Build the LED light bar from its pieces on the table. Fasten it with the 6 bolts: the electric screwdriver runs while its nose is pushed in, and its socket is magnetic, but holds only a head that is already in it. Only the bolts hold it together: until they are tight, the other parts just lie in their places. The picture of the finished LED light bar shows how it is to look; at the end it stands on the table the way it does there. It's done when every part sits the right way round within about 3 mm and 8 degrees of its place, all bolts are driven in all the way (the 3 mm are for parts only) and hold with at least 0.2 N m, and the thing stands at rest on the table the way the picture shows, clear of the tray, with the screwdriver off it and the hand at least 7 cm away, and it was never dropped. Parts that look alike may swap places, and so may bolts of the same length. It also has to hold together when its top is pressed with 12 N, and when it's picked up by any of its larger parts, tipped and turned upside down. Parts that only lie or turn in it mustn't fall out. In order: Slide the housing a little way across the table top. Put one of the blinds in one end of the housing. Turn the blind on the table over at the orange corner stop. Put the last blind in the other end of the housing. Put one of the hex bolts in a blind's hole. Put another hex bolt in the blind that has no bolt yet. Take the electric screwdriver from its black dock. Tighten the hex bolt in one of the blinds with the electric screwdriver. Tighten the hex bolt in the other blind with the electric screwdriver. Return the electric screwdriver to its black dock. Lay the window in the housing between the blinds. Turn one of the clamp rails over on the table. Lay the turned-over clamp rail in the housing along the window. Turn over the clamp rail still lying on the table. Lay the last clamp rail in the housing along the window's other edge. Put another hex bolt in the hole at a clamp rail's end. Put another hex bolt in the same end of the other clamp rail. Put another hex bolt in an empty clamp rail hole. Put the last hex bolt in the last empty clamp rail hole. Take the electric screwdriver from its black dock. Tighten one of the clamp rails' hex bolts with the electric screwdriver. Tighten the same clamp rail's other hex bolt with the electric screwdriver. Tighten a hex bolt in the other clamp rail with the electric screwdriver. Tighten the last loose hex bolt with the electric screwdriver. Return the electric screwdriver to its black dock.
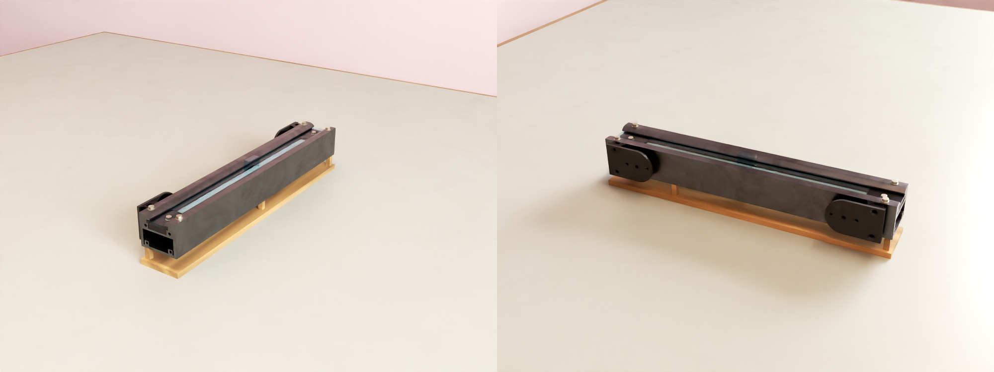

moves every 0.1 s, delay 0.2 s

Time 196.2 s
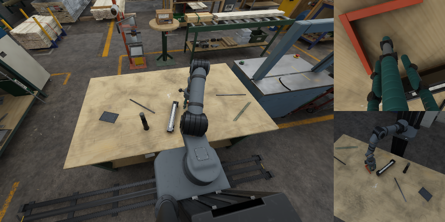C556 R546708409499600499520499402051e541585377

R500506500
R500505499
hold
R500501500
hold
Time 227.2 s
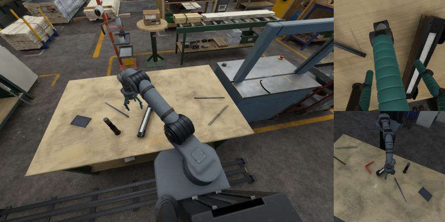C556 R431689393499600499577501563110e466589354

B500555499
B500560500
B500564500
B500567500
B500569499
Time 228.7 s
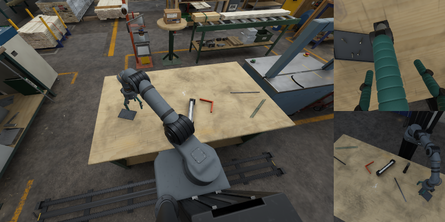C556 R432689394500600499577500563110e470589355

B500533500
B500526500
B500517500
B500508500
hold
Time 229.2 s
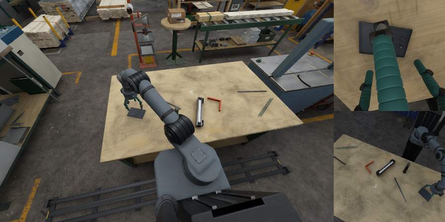C556 R432689394500600499577500563110e468589354

hold
hold
hold
hold
hold
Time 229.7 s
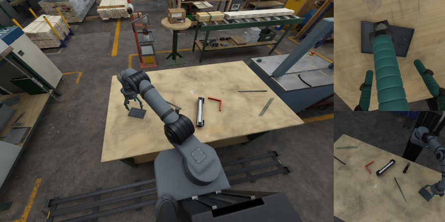C556 R431689394500600499577501563110e466589354

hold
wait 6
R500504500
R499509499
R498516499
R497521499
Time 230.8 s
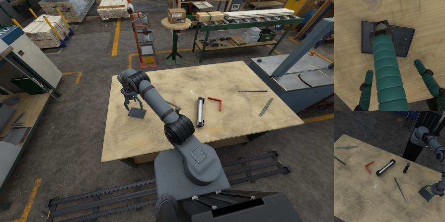C556 R431690393500600499577501563110e466589354

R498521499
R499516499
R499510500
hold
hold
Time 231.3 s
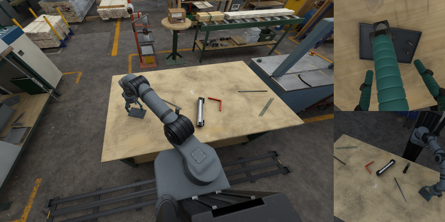C556 R431699393500600499577501563110e465596355

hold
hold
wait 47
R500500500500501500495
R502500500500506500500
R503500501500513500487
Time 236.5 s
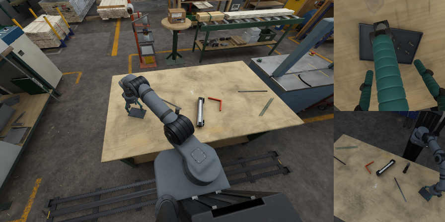C556 R430700393500600499577501563110e464597355

R505499501500519500500
R506499501500524500486
R507500501500526500500
R507501502500526500486
R508501502500525500500
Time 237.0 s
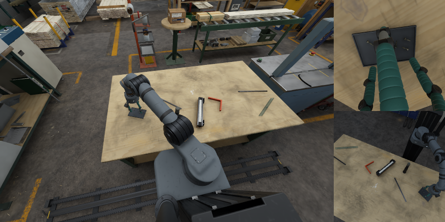C556 R432700393500600499592501540090e465595355

R507500502500525500486
R507500502500526500500
R507500501500526500485
R507500501500526499500
R507500501500526500486
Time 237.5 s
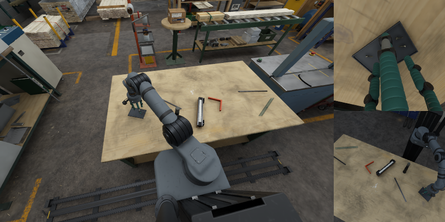C556 R436700394499600499600501491065e467593356

R507500502500525500500
R507501502500525500486
R507504502500525500500
R506508502500523500494
R504512501500516499500
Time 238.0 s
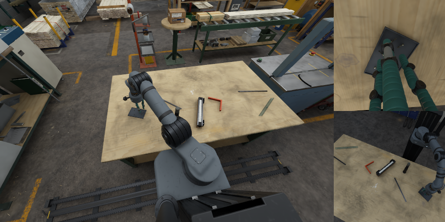C556 R440700395499600499581500441036e468592356

R502513500500508499500
R501508499500503500500
R500502500
hold
hold
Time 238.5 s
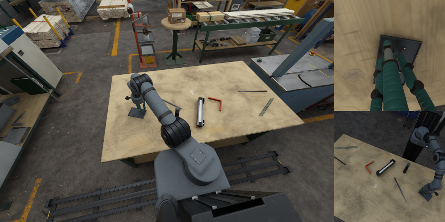C556 R442705395500600499566499425035e468595357

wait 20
R500500500500500500483
R500501500
R500502500
R500503500
R500503500
R500504500
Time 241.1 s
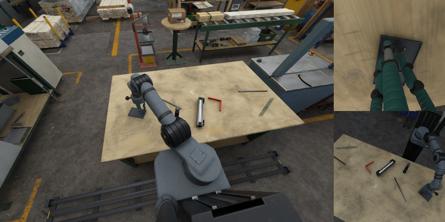C556 R442706395500600499567499426035e468596357

R500504500
R500505500
R500505500
R500504500
R499503501
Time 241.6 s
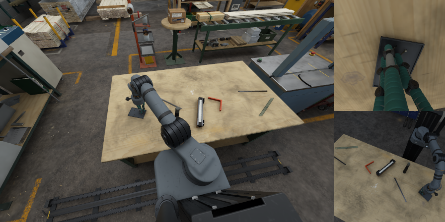C556 R442708395500600499567499426017e468597358

R499502501
R500502500
hold
R500501500
R500501500
